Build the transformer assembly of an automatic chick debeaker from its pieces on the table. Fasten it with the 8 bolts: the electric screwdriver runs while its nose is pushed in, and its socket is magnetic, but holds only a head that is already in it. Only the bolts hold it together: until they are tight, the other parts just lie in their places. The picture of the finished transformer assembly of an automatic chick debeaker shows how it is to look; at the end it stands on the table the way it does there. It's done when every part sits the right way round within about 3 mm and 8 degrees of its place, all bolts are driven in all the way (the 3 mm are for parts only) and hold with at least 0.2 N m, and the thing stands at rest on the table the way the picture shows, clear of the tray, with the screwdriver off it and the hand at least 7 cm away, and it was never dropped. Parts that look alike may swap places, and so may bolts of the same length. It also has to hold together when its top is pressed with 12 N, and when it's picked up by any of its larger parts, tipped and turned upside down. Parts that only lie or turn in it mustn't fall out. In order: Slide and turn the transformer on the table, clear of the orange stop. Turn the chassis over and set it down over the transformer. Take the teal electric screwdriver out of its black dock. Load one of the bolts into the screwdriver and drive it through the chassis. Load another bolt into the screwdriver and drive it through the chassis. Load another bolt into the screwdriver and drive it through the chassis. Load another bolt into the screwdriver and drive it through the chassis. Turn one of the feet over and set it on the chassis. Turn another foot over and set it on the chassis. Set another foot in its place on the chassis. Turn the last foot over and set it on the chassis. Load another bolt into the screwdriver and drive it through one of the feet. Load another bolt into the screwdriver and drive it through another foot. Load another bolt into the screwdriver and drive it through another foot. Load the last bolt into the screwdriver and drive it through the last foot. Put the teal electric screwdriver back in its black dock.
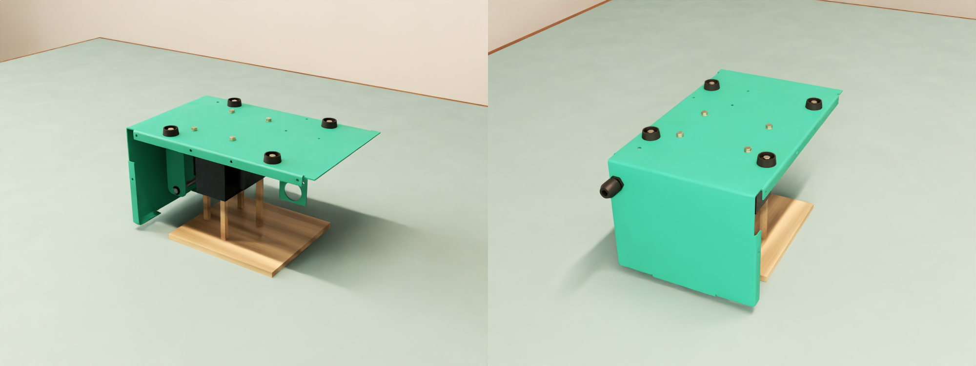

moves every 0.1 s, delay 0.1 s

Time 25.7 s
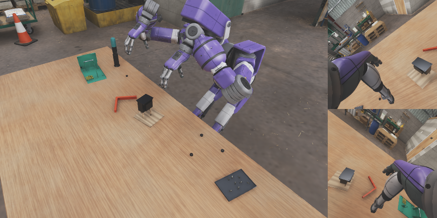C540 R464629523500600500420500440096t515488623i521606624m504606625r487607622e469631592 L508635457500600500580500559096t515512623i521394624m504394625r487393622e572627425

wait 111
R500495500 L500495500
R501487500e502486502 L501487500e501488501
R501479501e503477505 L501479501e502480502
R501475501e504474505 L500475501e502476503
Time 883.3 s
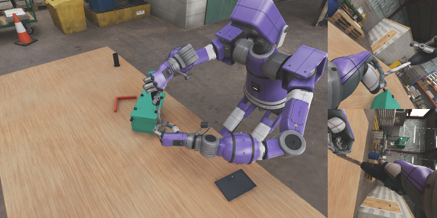C540 R477621417414551508483487402000t564596579i521532579m505530572r489524554e513640496 L494658407448505585586500552000t518461606i519449608m507455563r490457556e614657379

hold
hold
R501498500
R500498501
R500498501
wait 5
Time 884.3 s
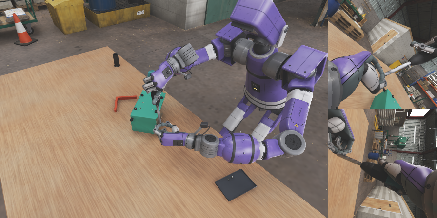C540 R477621417414550508483487402000t564596579i521532579m505530572r489524554e513640496 L494657407448505585586500552000t519462606i520449608m507455563r490457556e614657379

R501499500500500498500
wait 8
Lt500495497
hold
hold
hold
hold
hold
hold
Lt500496498i500503498
Lt500498499i500501499
Lt500501500i500499500
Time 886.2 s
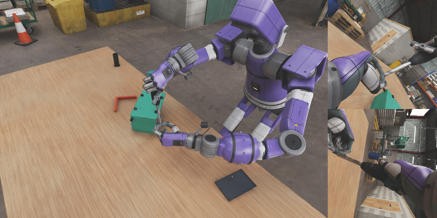C540 R477621417414551508483487402000t564596579i521532579m505530572r489524554e513640496 L494658407448505585586500552000t519462606i519449608m507455563r490457556e614657379

hold
Lt500503500i500498500
Lt500503500i500497500
Lt500505500i500496500
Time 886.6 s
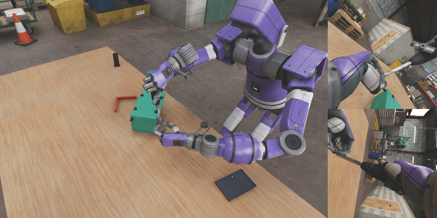C540 R477621417414551508483487402000t564596579i521532579m505530572r489524554e513640496 L494658407448505585586500552000t519463606i519448608m507455562r490457556e614657379

hold
Lt499501500i499495500m500501503r500501503
Lt499498500m500502507r500501505
Lm500502508r500501505
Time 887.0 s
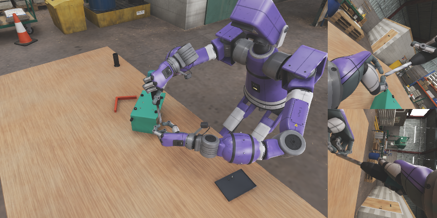C540 R477621417415551508483487402000t565596579i521532579m505530572r489524554e513640496 L494658407448505585586500552003t519467606i519444608m507455563r490457556e614657379

R500497500 Lm499501507r500501505
R500495501499500500500 Lm499500505r500501505
R500492502 Lm500500502r500501504
R499490502 L502501499m500499502r500501503
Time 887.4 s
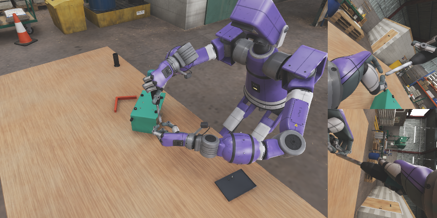C540 R477620417414551508483487402000t565596579i521532579m505530572r489524554e512640496 L494658407448505585586500552001t518465606i518441608m506457572r490459563e614657379

R498489502 L512505489498501498500
R499489504500499499500 L525509478494501497500
R499494514501494501500 L534511475489502496500
R497502526501487502500 L537513481486504494500
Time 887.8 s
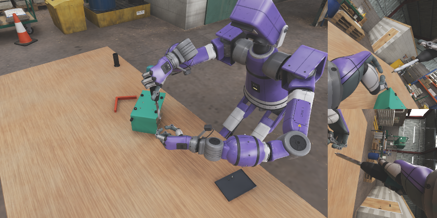C540 R476616419414551508483486402000t565596579i521532579m505530572r489524554e512637496 L499660402449510585586500551002t518465606i518441608m506456574r490460566e619656376

R495507533501484503500 L537514486484505492500
R494506534502483503500 L538515487483505492500
R495505533502483503500 L538515487483506492500
R496505532502483503500 L537515487483506492500
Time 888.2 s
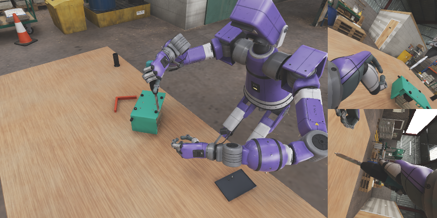C540 R475617430412546490506489401000t565596579i521532579m505530572r489524554e510642516 L516667395456535583589503546002t518465606i518441608m506456574r490460566e633648369

R494507534502483503500 L538515486483505492500
R493507534502483503500 L538514487483505492500e526479494
R493506534502483503500 L538514486483505492500
R493506533502483503500 L537513486483505492500
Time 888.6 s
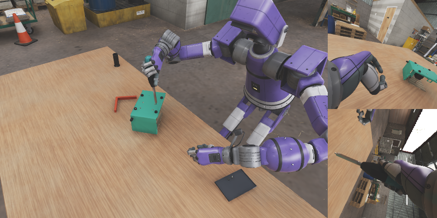C540 R473620444415542469531493405000t565596579i521532579m505530572r489524554e513643539 L533675388468559574592503538002t518465606i518441608m506456574r490460566e645640366

R493506532502483503500 L537513486484505492500
R492507533502483503500 L538515486484505492500
R492506533502483503500 L537518487484505493500
R493506533502483503500 L535521488485504494500
